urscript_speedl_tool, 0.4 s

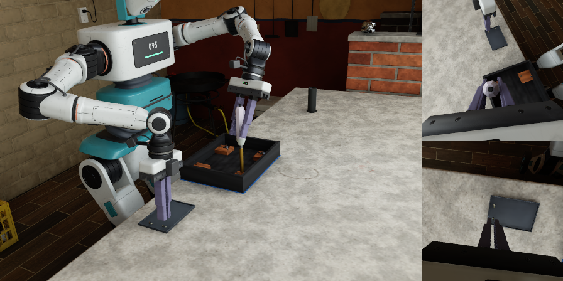R -160 593 953, -4 99 -9, 48 10 87, 8. L 59 460 1188, -29 90 -32, -75 0 67, 29. Base. Camera 637, -2 38 93, 100 5 0

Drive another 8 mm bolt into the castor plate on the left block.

speedl(in_tool([0.051, -0.004, -0.007, 0.06, 0.00, -0.19]), a=5) # right
rq_move(231) # right
speedl(in_tool([0.000, 0.000, 0.000, 0.00, 0.00, 0.00]), a=5) # left
rq_move(255) # left
set_base([0.000, 0.000, 0.000])
